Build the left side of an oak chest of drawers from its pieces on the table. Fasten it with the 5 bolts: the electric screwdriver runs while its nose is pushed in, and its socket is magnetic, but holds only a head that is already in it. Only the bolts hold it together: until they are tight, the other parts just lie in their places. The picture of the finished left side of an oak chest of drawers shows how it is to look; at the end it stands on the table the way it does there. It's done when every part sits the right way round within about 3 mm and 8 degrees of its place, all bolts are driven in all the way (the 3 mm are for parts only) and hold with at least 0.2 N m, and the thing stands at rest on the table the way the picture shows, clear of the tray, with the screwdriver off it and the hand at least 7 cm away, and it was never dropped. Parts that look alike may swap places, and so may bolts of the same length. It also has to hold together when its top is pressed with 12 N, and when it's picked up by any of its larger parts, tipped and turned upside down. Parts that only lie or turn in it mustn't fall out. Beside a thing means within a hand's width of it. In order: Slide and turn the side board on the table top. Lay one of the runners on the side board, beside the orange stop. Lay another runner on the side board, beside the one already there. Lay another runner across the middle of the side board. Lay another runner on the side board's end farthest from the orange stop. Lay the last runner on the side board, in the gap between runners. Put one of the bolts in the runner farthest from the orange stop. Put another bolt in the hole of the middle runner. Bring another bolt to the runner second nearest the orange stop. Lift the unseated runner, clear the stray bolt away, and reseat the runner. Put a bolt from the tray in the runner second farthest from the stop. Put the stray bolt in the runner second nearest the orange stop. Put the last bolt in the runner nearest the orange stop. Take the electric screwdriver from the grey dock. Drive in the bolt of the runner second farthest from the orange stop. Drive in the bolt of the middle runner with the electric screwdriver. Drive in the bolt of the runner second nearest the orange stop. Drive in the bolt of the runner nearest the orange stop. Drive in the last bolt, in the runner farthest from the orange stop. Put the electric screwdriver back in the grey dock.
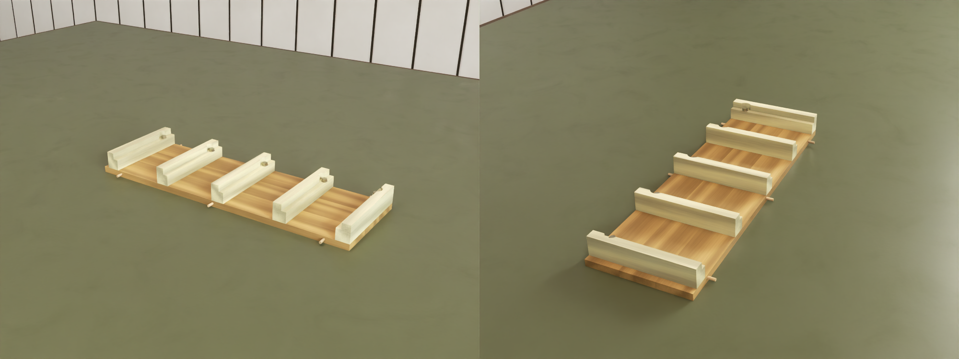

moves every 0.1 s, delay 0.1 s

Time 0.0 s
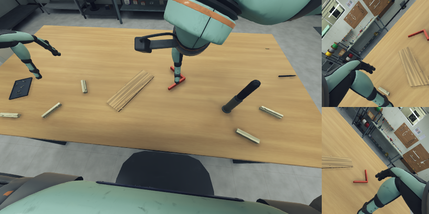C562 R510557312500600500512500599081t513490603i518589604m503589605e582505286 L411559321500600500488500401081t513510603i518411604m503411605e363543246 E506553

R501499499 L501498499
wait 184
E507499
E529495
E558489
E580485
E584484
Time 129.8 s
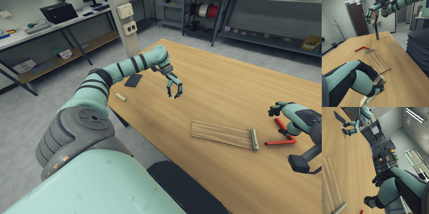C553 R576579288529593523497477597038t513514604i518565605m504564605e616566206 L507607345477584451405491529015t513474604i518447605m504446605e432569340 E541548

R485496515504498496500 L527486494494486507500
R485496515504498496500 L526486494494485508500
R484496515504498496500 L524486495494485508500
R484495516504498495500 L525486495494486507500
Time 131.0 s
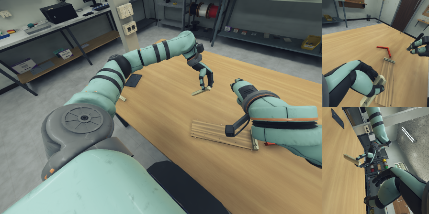C553 R557575311545580539483464592038t513514604i518565605m504564605e602569235 L543590338495559419414456474015t513474604i518447605m504447605e454560345 E541548

R485497514504498496500 L526486494494486507500t501490497
R485497513504498496500 L525486494494486507500
R486497513504498496500 L523487494494486507500
R490500514503498496500 L520488494495488506500
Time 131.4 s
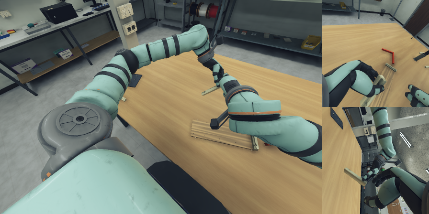C553 R550574319549574545478460589038t513514604i518565605m504564605e595568243 L556584335508549413429442460015t513474604i518447605m504447605e464555345 E541548

R495503513502498497500 L517490495496490505500
R500507511 L512493496498494503500
R505509509501499500500 L506495497499497502500
R505508505501500500500 L502497498
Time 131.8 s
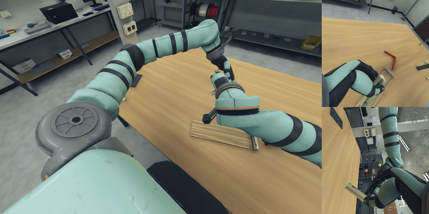C553 R548576325551571548475459588038t513514604i518565605m504564605e593568245 L563581334516546412439435455015t513474604i518447605m504447605e468553345 E541548

R504504502 L500498498500499500500
R502501501
hold
hold
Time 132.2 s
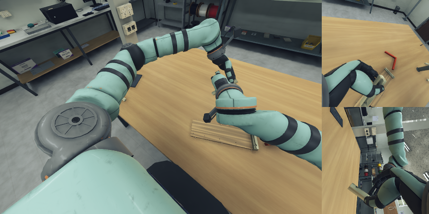C553 R550579328551571548475459588038t513514604i518565605m504564605e594569244 L563580334517545412440434454015t513474604i518447605m504447605e469552345 E541548

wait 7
Lt502489497
hold
hold
hold
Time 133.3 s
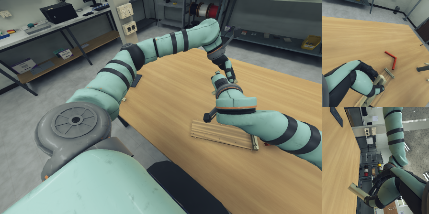C553 R550579328551571548475459588038t513514604i518565605m504564605e594569244 L563581334517545412440434454015t513474604i518447605m504447605e469552345 E541548

hold
hold
hold
Lt501489497
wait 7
Lt500490497
hold
hold
hold
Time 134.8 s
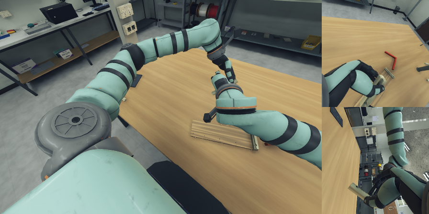C553 R550579328551571548475459588038t513514604i518565605m504564605e594569244 L563581334517545412440434454015t513475604i518447605m504447605e469552345 E541548

R500500499500499499500
R501502500499499498500
R503504501498499497500
R504506503497499496500
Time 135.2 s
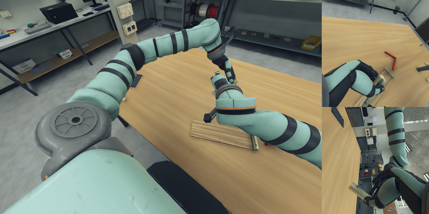C553 R550580328552571548473460588038t513514604i518565605m504564605e594569244 L563581334517545412440434454015t513475604i518447605m504447605e469552345 E541548

R505509504497498496500
R506510505497498496500 Lt501489497
R506509505497499497500e502494500
R505506504
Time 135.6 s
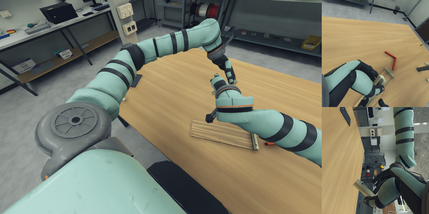C553 R553584330555569546469466589038t513514604i518565605m504564605e594567244 L563581334517545412440434454015t513475604i518447605m504447605e469552345 E541548

R504504502
R503502501
hold
hold
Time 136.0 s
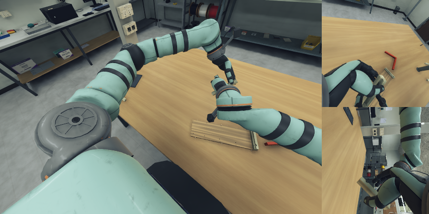C553 R555587332556570545468468589038t513514604i518565605m504564605e595567244 L563581334517545412440434454015t513475604i518447605m504447605e469552345 E541548

Rt500501500i500499500
Rt500505500i500495500m500496500
hold
Ri500495500
Rt500504500i500495500m500496500
